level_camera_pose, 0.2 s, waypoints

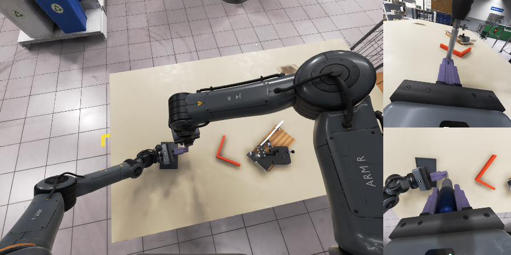R -21 647 191, 0 100 2, 97 -1 26, 35. L -30 811 190, 96 10 25, 26 0 -97, 2. Base. Head 0 69. Camera 867, 0 93 36, 100 0 0
R495662298500600502597499526035 L492703298596510525526500403002 B500500500 E500500

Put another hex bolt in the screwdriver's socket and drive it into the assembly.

R495660298500600501597500526000 L492702298596510525526500403004
